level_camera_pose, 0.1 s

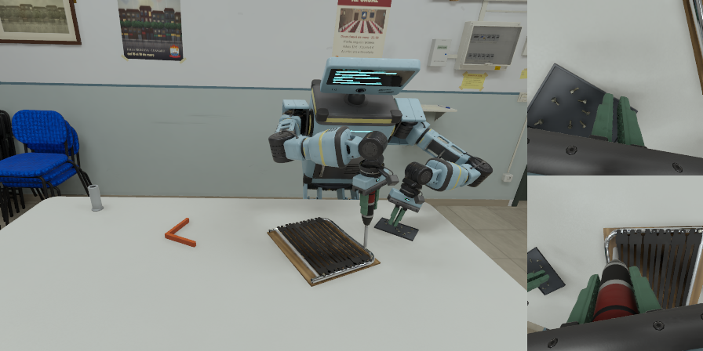R 340 451 841, 11 99 5, -80 12 -58, 37. L 513 602 1011, -30 95 -9, -92 -27 28, 8. Base. Camera 654, 1 38 92, 100 -2 0
R585613460511599505420512442037 L628650503470595491408473528008 B500500500

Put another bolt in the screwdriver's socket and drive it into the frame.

R586614453503600502411503455027 L637652504487599495401487491009
